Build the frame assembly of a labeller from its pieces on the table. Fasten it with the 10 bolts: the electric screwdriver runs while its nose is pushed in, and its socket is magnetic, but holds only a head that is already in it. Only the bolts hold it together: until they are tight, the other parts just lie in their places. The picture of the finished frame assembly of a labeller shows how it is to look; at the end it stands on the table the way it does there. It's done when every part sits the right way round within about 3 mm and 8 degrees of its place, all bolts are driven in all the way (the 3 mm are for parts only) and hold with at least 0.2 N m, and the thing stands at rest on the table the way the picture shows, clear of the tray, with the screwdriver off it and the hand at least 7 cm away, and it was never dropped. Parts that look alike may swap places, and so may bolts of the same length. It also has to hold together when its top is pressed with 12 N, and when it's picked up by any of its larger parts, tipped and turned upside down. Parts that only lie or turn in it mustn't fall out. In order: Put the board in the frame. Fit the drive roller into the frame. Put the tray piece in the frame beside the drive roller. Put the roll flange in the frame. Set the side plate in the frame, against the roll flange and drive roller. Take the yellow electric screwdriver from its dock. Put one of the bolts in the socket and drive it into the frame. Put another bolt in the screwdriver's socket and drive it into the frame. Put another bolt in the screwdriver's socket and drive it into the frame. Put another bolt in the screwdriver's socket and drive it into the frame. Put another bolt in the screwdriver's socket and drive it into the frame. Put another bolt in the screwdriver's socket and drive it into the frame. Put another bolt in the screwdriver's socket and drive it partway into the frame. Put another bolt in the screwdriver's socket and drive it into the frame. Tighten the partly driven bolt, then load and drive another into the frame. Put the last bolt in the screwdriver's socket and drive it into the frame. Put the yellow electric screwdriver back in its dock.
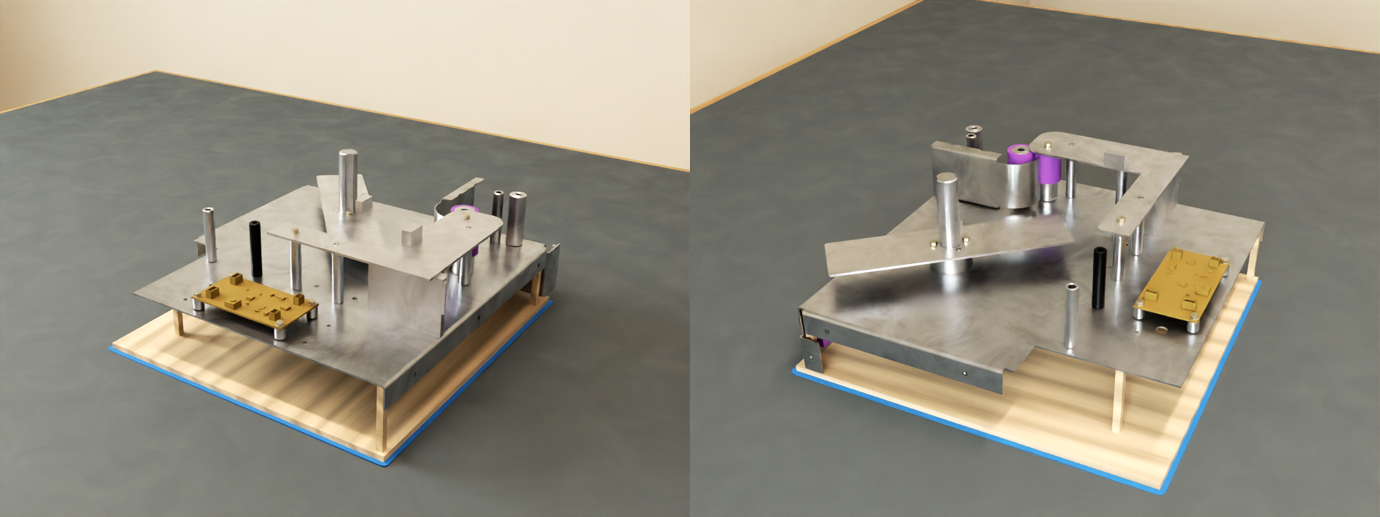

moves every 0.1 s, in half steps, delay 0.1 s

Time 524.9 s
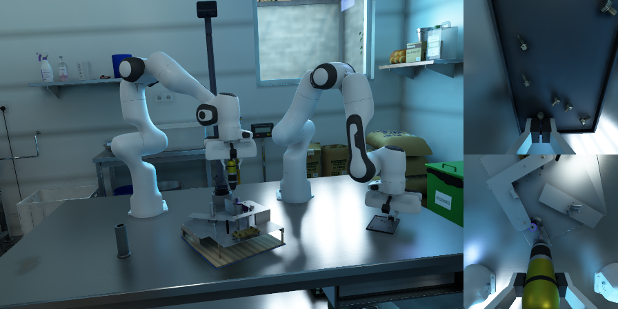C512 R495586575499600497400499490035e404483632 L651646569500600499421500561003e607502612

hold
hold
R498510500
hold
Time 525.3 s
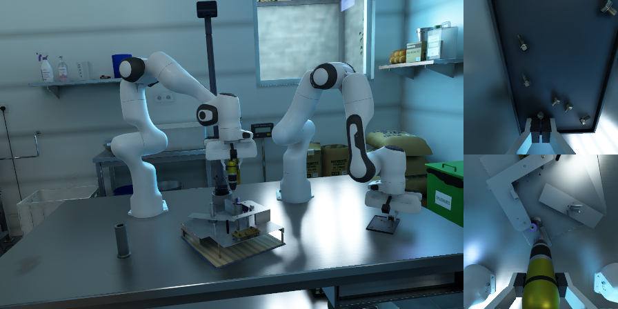C512 R495587575499600497401499490035e404483631 L651646569500600499421500561003e607502612

hold
hold
hold
hold
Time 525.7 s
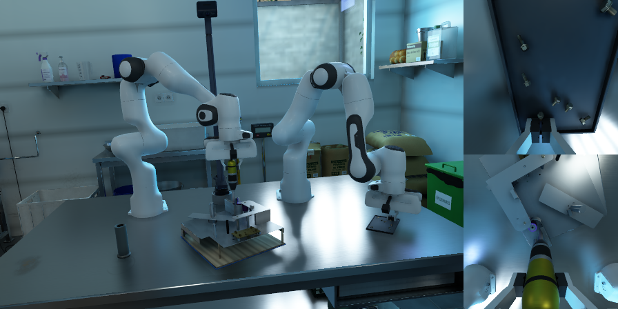C512 R495587575499600497401499490035e404483631 L651646569500600499421500561003e607502612

R498510500
hold
hold
hold
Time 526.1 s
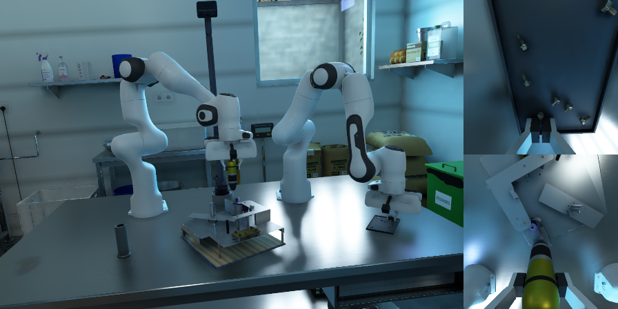C512 R495587575499600497401499490035e404483631 L651646569500600499421500561003e607502612

R498510502
hold
R500510500
R500510500
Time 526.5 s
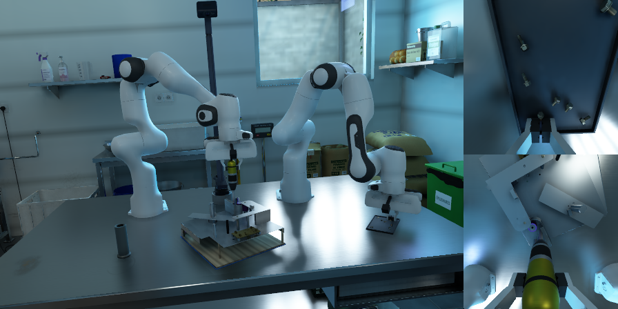C512 R495587575499600497400499490035e404483631 L651646569500600499421501561003e607502612

hold
hold
R498512500
R498510500
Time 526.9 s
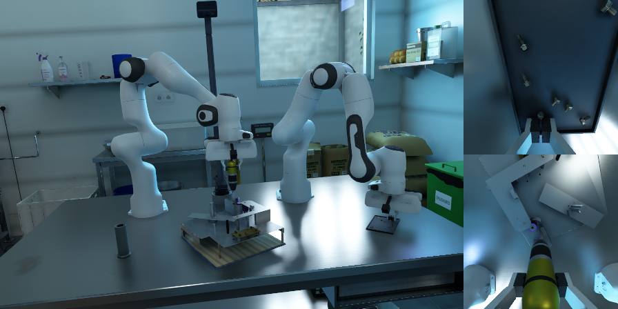C512 R495587575499600497401499490035e404483631 L651646569500600499421501561003e607502612

hold
hold
hold
hold
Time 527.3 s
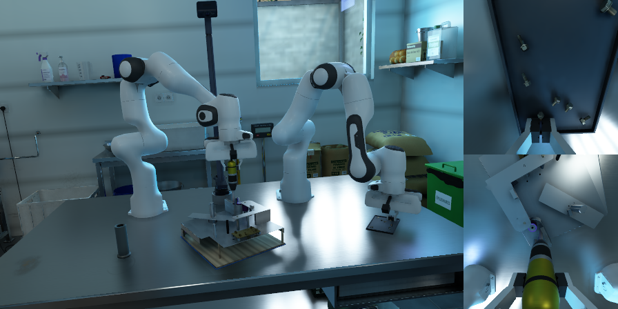C512 R495587575499600497401499490035e404483631 L651646569500600499421501561003e607502612

hold
hold
hold
R498510500
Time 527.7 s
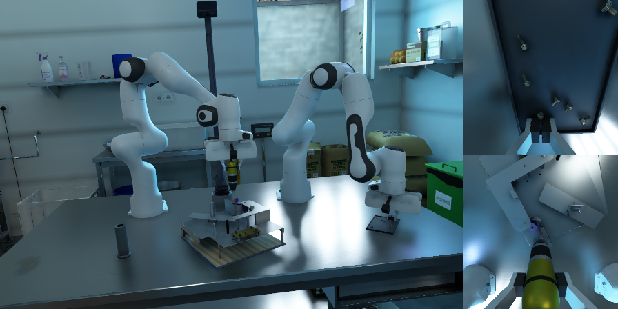C512 R495587575499600497401499490035e404483631 L651646569500600499421500561003e607502612

hold
hold
hold
hold
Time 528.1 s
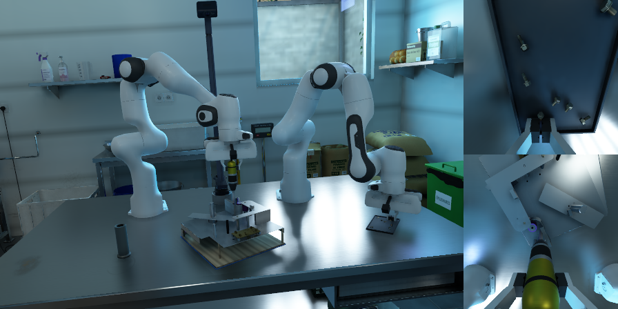C512 R495587575499600497401499490035e404483631 L651646569500600499421501561003e607502612

hold
hold
hold
hold
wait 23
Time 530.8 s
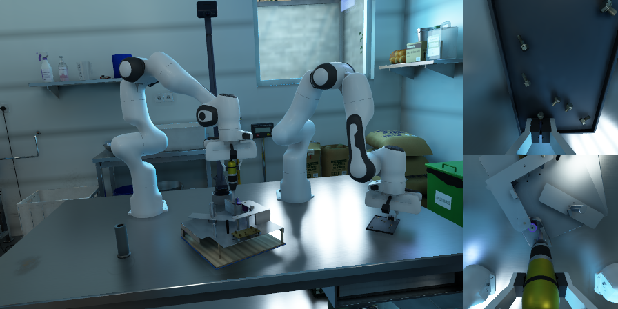C512 R495587575499600497401499490035e404483631 L651646569500600499421501561003e607502612

hold
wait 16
R498508502 L500496500
R498506502 L500490500
R500498502 L494476499500502502500
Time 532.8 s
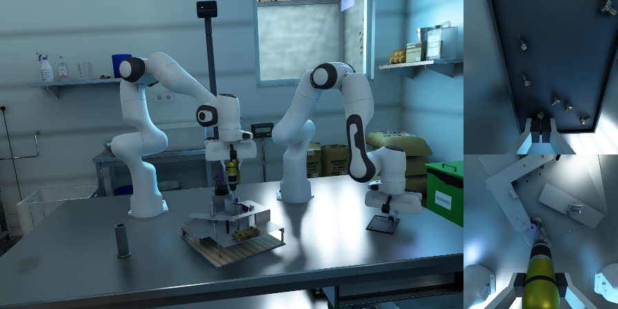C512 R495587575499600497400499490035e404483631 L651646569500600499421500561003e607502612

R502488502 L486462500500504504500
R502468502 L463458496499508512500
R500444502 L435464492499514522500
R502420500 L410468489498520531500
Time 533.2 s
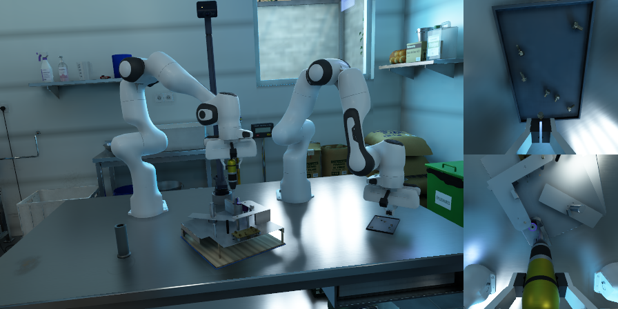C512 R495585575499600497400499490035e403483633 L648639569496600499423498564003e603497617

R504410498 L396468489496522535500
R523414487 L388466490494524537500
R549428470 L386466492494524537500
R572446459502502500500 L386470492492522537500
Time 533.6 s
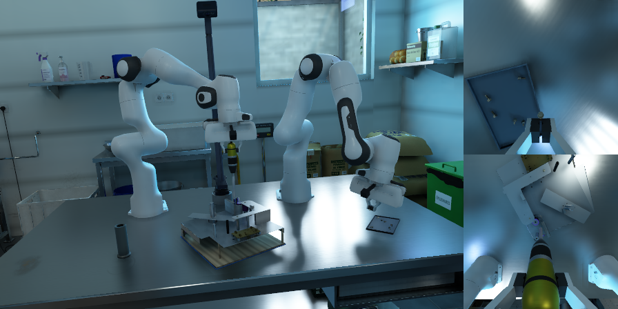C512 R497567575500600496401500490035e400483637 L627633566474596499436484575003e597492623

R587458455 L384474490491522539500
R593462454 L385472486489522540500
R592462448500500496500 L387468482487520540500
R587464451 L387464480485518538500
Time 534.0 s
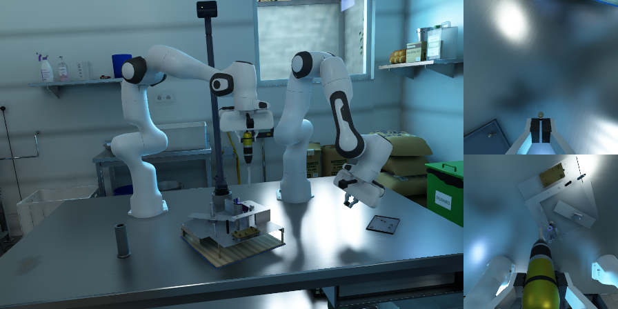C512 R514558566499600497400499491035e410485622 L603627564449586499455475586003e590489626

R578474460 L387466484485518538500
R557484475 L387466486483518538500
R530494484 L388466490483516538500
R513498492 L388468492481514539500
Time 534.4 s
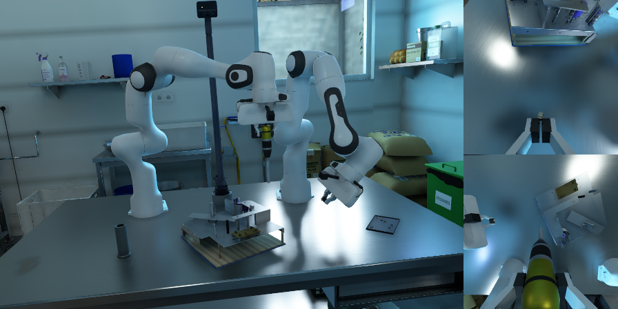C512 R530552557500600498400500491035e421492608 L579619560429570498474476594003e586488626

L390472493481514539500
L391472495479512539500
L393468495479510539500e508508485
L397470495478510537500
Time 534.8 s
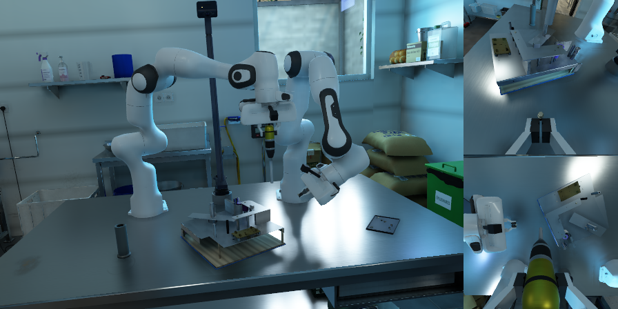C512 R532552556501600497400501491035e422493607 L556613559413549498489485598003e584488624

L405474494480508535500
L425480493485504526500
L451486492490502517500
L475492493495500509500
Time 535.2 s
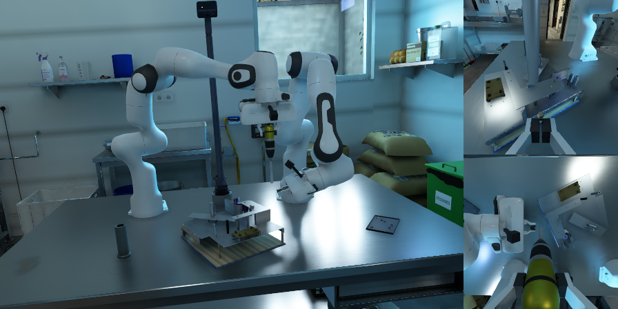C512 R532552556501600497400501491035e422493607 L537608558404527498497498600003e586490619

L492496497499500504500
hold
hold
hold
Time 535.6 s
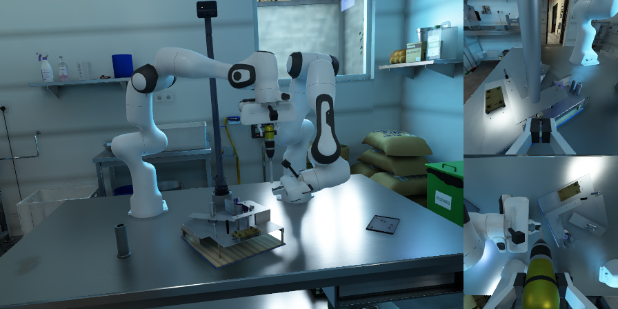C512 R532552556501600497400501491035e422493607 L533607557403523498498500600003e586491618

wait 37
R500500502
R500504504
R501512506
R501518506
